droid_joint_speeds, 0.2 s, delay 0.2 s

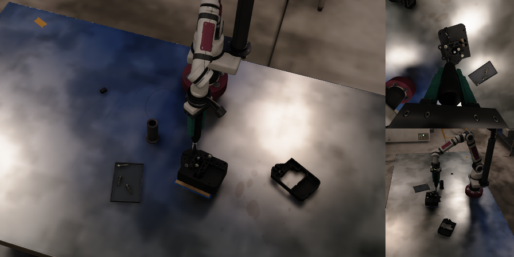R joints -10 17 104 -19 69 110, 368 63 206, 0 1 -100, 87 -50 0, 32. Camera 1371 277 1568, -59 -13 -80, -29 96 5

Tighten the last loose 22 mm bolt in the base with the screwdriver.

[0.00, 0.00, 0.00, 0.00, 0.00, 0.00, 1.00]
